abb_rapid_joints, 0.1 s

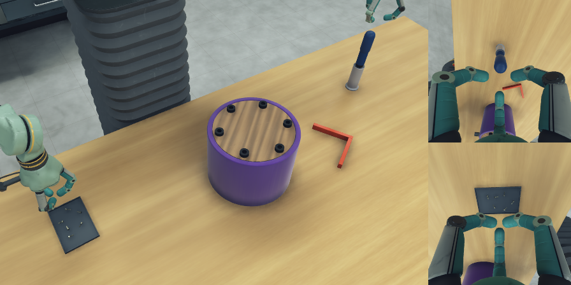R joints 76 60 -102 92 -120 79 41, 470 -403 138, -1 0 -100, -87 50 0, 12, tips 0 -14 133, 13 7 133, -13 7 132. L joints 82 71 -82 52 -127 108 -9, 440 675 284, 0 0 -100, 71 70 0, 42, tips 0 29 133, 25 -14 132, -25 -15 133. Torso joints 481. Base. Camera 1130 -341 973, -56 34 -76, 51 86 0
T_ROB_R: MoveAbsJ [76.2,60.1,-101.9,91.5,-120.3,78.5,41.2], vmax, fine, tool0;
T_ROB_R: g_MoveTo 12.4;
T_ROB_R: Set_thumb [0.0,-13.9,132.7];
T_ROB_R: Set_index [12.5,6.9,132.9];
T_ROB_R: Set_middle [-12.5,7.1,132.4];
T_ROB_L: MoveAbsJ [82.0,71.3,-82.1,51.8,-126.6,107.6,-9.3], vmax, fine, tool0;
T_ROB_L: g_MoveTo 41.9;
T_ROB_L: Set_thumb [0.0,29.2,133.1];
T_ROB_L: Set_index [24.9,-14.2,132.2];
T_ROB_L: Set_middle [-25.1,-14.6,132.5];
Set_torso [481.5];
Set_base [0.0,0.0,0.0];

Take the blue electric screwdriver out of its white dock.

T_ROB_R: MoveAbsJ [76.2,60.1,-101.9,91.5,-120.4,78.5,41.4], vmax, fine, tool0;
T_ROB_R: g_MoveTo 12.3;
T_ROB_R: Set_thumb [0.0,-14.1,132.8];
T_ROB_R: Set_index [12.7,7.1,133.1];
T_ROB_R: Set_middle [-12.8,7.4,132.6];
T_ROB_L: Set_thumb [0.0,29.1,132.6];
T_ROB_L: Set_index [25.2,-14.3,132.3];
T_ROB_L: Set_middle [-24.9,-14.5,132.5];
